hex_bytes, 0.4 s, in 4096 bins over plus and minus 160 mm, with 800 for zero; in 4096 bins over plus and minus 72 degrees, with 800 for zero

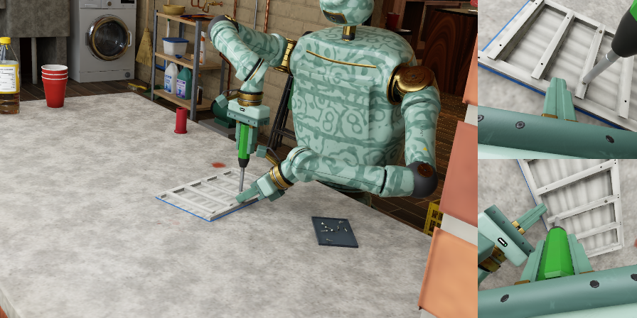R 61 502 1498, 0 100 1, -71 0 71, 31. L 62 630 1453, -70 64 32, 42 1 91, 0. Base. Camera 1415, 3 34 94, 100 -9 0

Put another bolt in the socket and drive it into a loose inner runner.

7F27F764C800800800CFC84E7F77C0800800800FFB800800800
